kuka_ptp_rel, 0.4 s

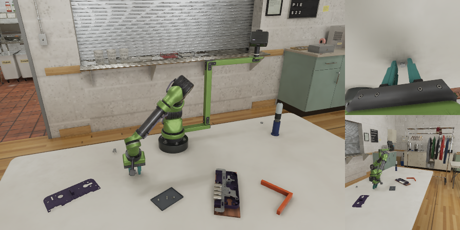R joints 0 45 -53 116 9 62 99, 193 -250 16, -37 2 -93, -6 -100 0, 28. Camera 1160 -344 725, -88 26 -40, 29 96 -2

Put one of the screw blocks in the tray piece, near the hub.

PTP_REL {A1 0.28, A2 -0.05, A3 0.23, A4 -0.20, A5 -0.03, A6 0.38, A7 -0.29}
GRIP(15.6)
